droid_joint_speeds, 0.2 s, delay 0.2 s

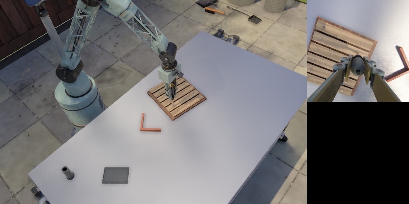R joints 28 28 114 0 38 28, 618 -316 150, 0 0 -100, -83 -56 0, 30. Torso joints 10. Base. Camera 367 -1346 1404, 8 62 -78, 96 -25 -10

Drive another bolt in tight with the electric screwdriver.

[0.00, 0.00, 0.00, 0.00, 0.00, 0.00, 0.92, 0.000, 0.000, 0.000, 0.00]
